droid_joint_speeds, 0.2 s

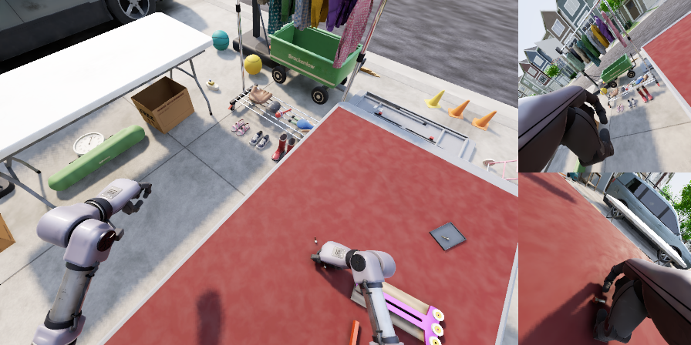R joints -9 13 100 45 -73 -64, 368 -246 763, 0 0 -100, 47 88 0, 16, tips 15 24 110, 23 67 110, 5 43 74, -11 40 66, -27 38 60. L joints 1 35 121 35 -65 -1, 511 358 1019, 25 0 -97, -92 31 -23, 0, tips 16 -35 106, 22 -57 107, 5 -44 72, -11 -40 64, -27 -38 58. Torso joints 528. Base. Head 0 58. Camera 229 0 1627, 53 0 -85, 0 -100 0

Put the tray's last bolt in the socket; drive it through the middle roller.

[-0.04, 0.09, 0.23, 0.00, -0.03, 0.23, 0.84, 0.005, 0.013, -0.006, 0.000, 0.000, 0.000, 0.000, 0.000, 0.000, 0.000, 0.000, 0.000, 0.000, 0.000, 0.000, 0.11, -0.47, -0.18, -0.49, -0.16, 0.05, 1.00, -0.003, 0.014, 0.007, -0.002, -0.015, 0.011, 0.000, 0.000, 0.006, 0.000, 0.000, 0.000, 0.000, 0.001, 0.006, 0.000, 0.000, 0.000, 0.00, 0.00, 0.00]
